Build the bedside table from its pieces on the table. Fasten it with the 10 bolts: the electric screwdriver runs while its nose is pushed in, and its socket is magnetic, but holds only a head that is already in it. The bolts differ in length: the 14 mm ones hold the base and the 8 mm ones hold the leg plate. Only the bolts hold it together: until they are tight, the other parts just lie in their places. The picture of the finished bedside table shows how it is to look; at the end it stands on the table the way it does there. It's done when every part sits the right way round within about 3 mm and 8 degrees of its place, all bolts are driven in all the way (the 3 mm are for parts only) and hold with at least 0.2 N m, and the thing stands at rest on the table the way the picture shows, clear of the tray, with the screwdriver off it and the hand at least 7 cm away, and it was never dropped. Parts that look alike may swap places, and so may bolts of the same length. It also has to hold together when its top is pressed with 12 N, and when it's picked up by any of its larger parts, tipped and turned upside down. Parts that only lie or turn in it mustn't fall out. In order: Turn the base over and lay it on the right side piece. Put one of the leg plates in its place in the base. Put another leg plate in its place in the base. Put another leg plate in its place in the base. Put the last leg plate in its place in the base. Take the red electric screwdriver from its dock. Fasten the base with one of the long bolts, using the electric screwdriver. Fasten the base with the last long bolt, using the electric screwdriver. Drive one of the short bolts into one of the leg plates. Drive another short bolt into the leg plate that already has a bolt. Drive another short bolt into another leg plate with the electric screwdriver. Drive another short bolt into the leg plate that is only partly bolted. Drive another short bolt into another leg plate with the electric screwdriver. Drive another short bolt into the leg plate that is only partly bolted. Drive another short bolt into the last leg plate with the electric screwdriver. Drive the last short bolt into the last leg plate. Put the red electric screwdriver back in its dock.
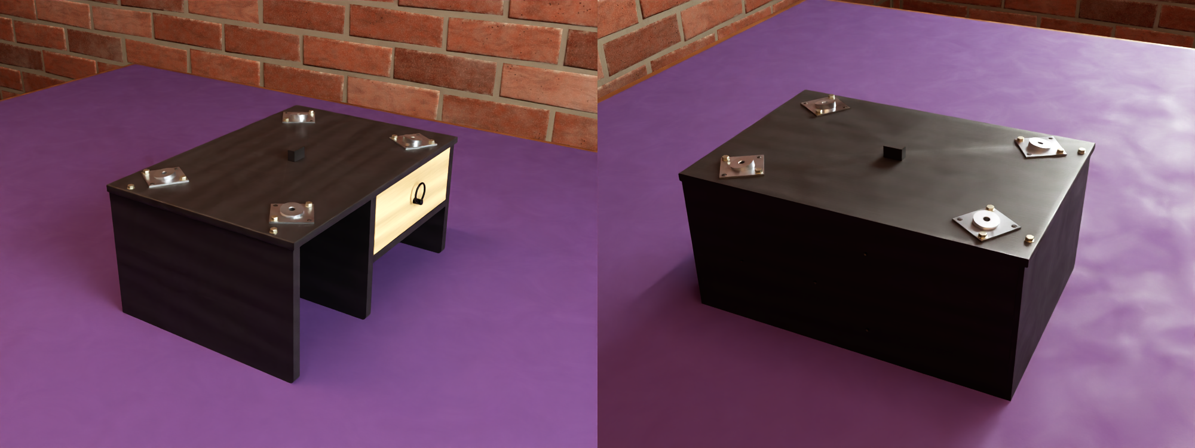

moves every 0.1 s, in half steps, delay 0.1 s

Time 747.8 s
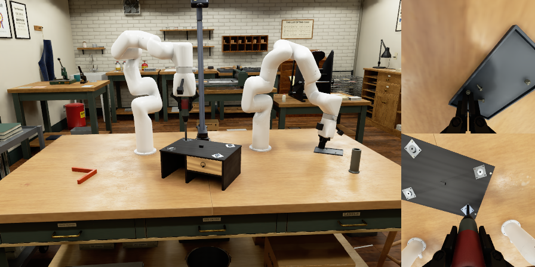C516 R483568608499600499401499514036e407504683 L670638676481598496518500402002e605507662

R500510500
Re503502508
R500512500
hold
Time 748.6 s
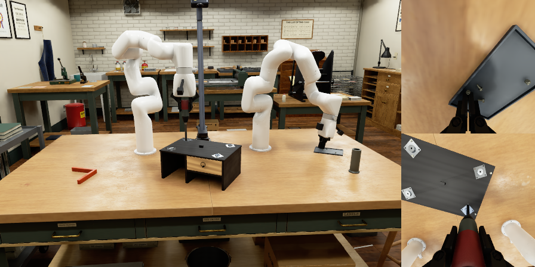C516 R483569608499600499401499514036e408504684 L670638676481598496518500402002e605507662

hold
R500512500 L502502502
L502494500
L500484498500502500500
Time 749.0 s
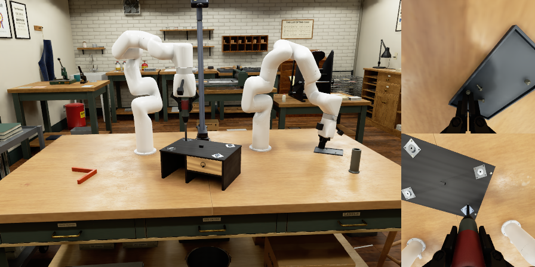C516 R483569608499600499401499514036e407504684 L670638676481598496517500402002e605507662

L497470484498510502500
R498512502 L491464463498520506500
L485466439497532510500
L476474420495544514500
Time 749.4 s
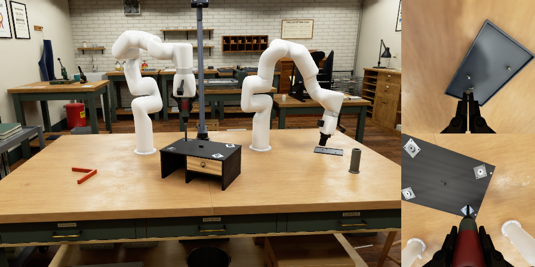C516 R483569609499600499401499514036e407504684 L669632671478598497507499400002e601505668

R500512500 L471480410493550516500
L467482409491550515500
L459484409489552517500
L451484408487552517500
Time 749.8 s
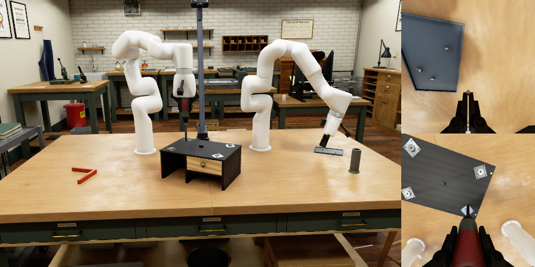C516 R483569608499600499401499514036e407504684 L662628651468595502470492405002e599504668

L444482412487552519500
L442478417487552519500
L437480425484550521500
L429482425480550523500
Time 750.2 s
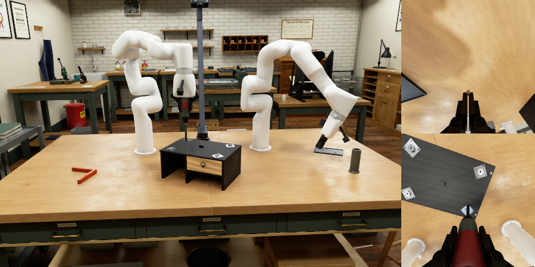C516 R483569608499600499401499514036e407504684 L650623632457590508437476426002e597505664

L427484434480548523500
L422484438478548522500
L420486446478546522500
L418486448476546522500
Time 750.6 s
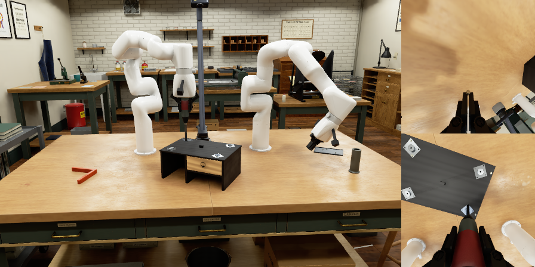C516 R483569608499600499401499514036e407504684 L633620618446583513421455458002e596506661

L411488451474546524500
L411488459474544526500
L404486465472544528500
L406484473470542526500
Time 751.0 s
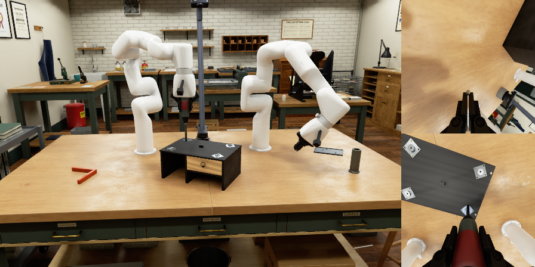C516 R483569608499600499401499514036e407504684 L613617608437575518423436498002e594506659

L403486481468542528500
L399486484468542530500
L400486491468540530500
L400486499466538532500
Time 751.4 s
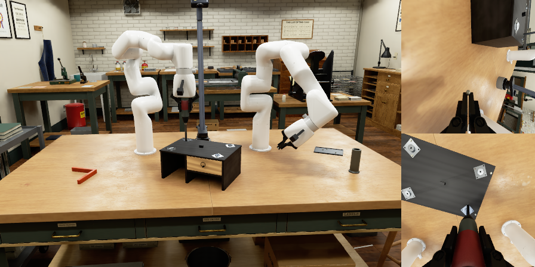C516 R483569608499600499401499514036e407504684 L591613604429566523444426537002e591505659

L401488509464536531500
L401488515461536533500
L402488523462534531500
L401488531459532533500
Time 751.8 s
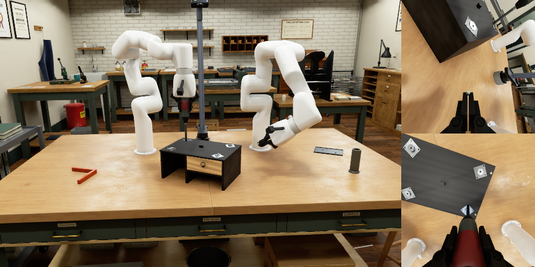C516 R483569608499600499401499514036e407504684 L569610606421555527477432569002e589505661

L407490537459530535500
L413492544457528535500
L414492548457526535500
L414492552459526535500
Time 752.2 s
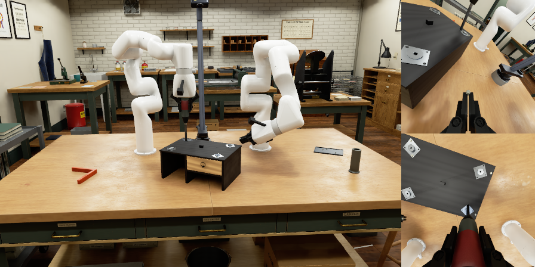C516 R483569608499600499401499514036e407504684 L546608616415541532514461591002e586503666

L428496545468520528500
L445500534474512520500
L466502522485506511500
L481502513
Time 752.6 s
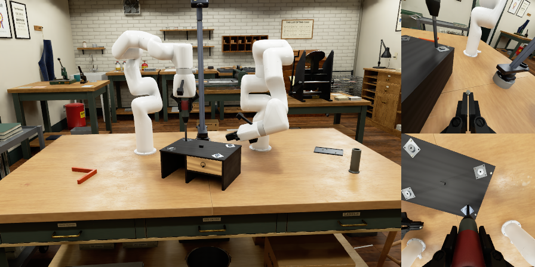C516 R483569608499600499401499514036e407504684 L534608624412534534529481594002e585503668

L492502505498500502500
hold
hold
hold
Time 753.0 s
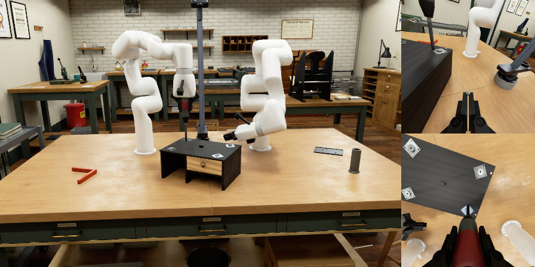C516 R483569608499600499401499514036e407504684 L533608625412534534529483594002e585503668

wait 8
R500506500
R500496500
R500488500
R500482500
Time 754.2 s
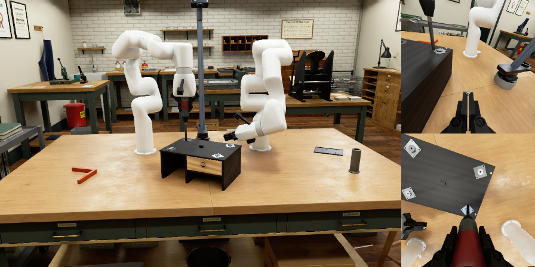C516 R483568608499600499401499514036e407504684 L533608625412534534529483594002e585503668

R504474500
R510474503
R521482508
R539478513
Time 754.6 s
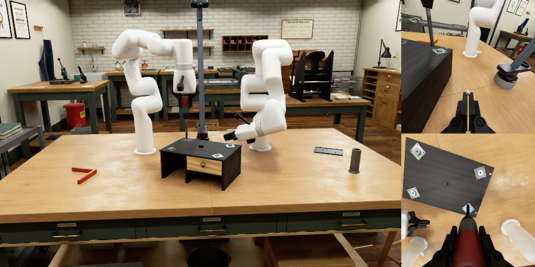C516 R484564609500600498401500514036e408504684 L533608625412534534529483594002e585503668

R557474520
R570476529
R577484538
R581490542
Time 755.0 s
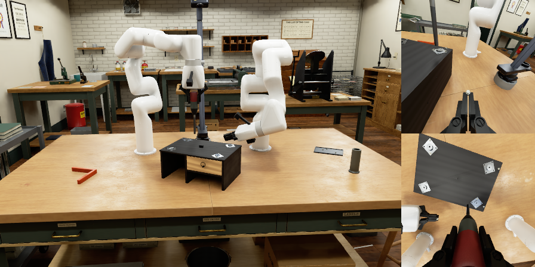C516 R495560613499600498401500514036e412503680 L533608625412534534529483594002e585503668

R581498540
R579502538
R576506534
R568510529
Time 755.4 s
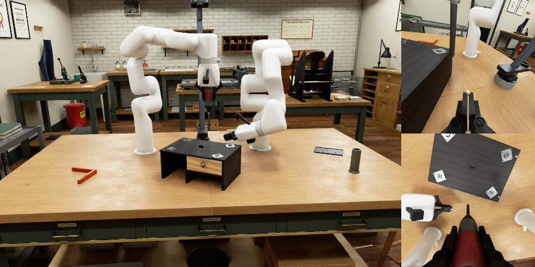C516 R513559622499600498401499514036e420502674 L533608625412534534529483594002e585503669

R551510520
R533506514
R517502509
R506500502
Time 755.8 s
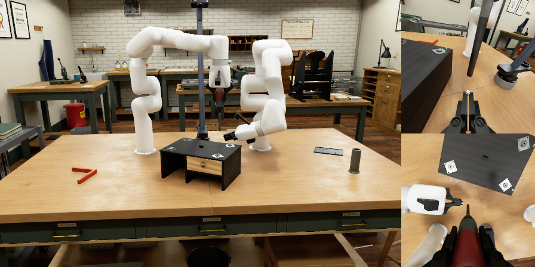C516 R524561627499600498401499514036e427502669 L533608625412534534529483594002e585503669

hold
hold
hold
R500498500
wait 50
L494496502
L488492505
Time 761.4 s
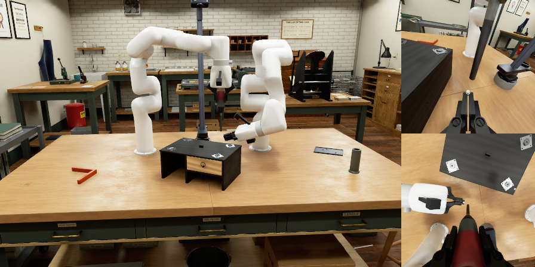C516 R525561627500600498401500514036e427502669 L533608625412534534529483594002e585503668

L485490507
L486490505
L490492503
L496494504
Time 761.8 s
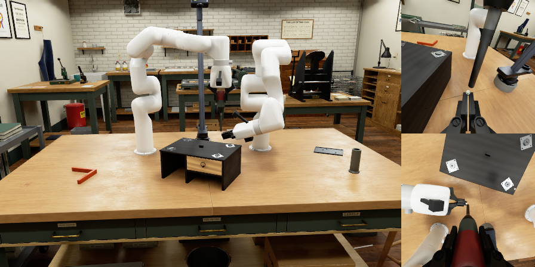C516 R525561627500600498401500514036e427502669 L529606626412534534529483594002e585502672

L500494502
L500492498
hold
hold
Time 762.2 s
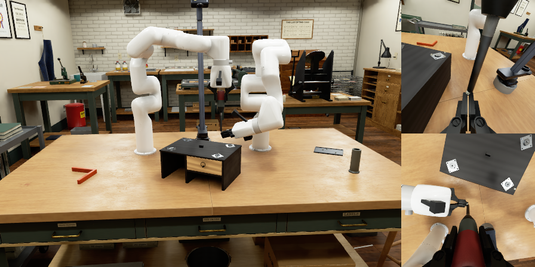C516 R525561627500600498401500514036e427502669 L529605626412534534529483594002e585502673

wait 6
L502498500
L502498502
L500496504
L500498506
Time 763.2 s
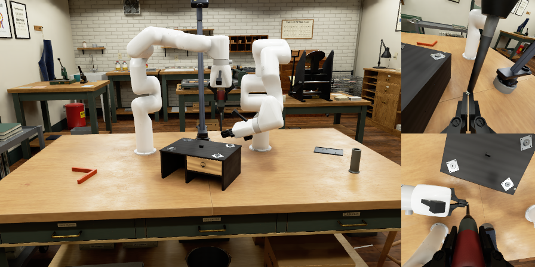C516 R525561627500600498401500514036e427502669 L529605626412534534529483594002e585502674

R500502498500494500500 L499498508
R500502498500462500500 L498498504494502504500
R500500500500426502500 L498498498488502505500
R500500500498410500500 L498498498486500505500
